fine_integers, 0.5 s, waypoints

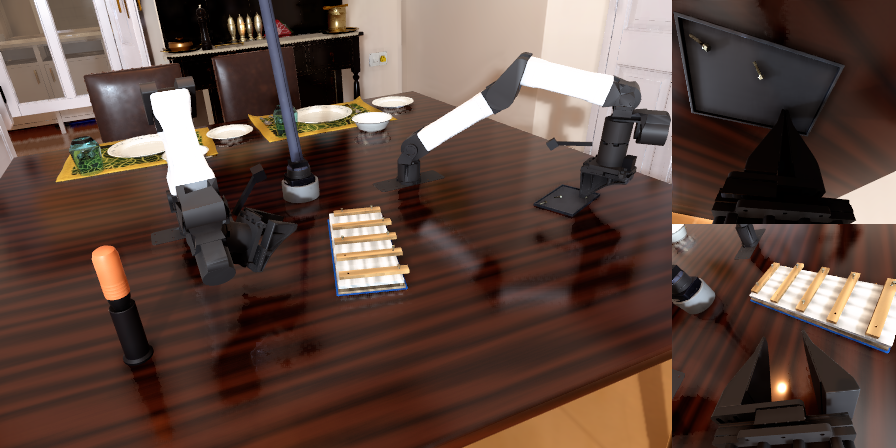R 326 -129 98, -31 81 -50, 94 34 -3, 45. L 377 607 15, -2 -1 -100, -41 91 0, 1. Camera 1188 -324 542, -84 29 -46, 36 93 -7
32619,-12872,9849,-12603,-17677,-6995,4470,37740,60662,1530,6596,-30475,69,146

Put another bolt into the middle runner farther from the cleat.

32621,-12871,9842,-12594,-17697,-6994,4469,37533,60722,2278,4643,-30843,157,0
